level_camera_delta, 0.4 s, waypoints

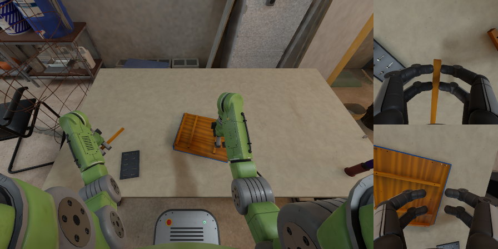R 160 683 365, 0 100 -7, -1 -7 -100, 32, tips 18 -24 130, 18 24 131, -18 24 130, -18 -24 131. L -439 749 347, -1 100 1, -85 -1 53, 9, tips 18 14 129, 18 -11 128, -18 -12 128, -18 12 128. Base. Head 0 56. Camera 1571, 0 83 56, 100 0 0

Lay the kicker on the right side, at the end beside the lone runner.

R458495525495500500500t500500500i500500500m500501500r500500500 L591493520511557505491t500497498i500506497m500506497r500493497 B500500500
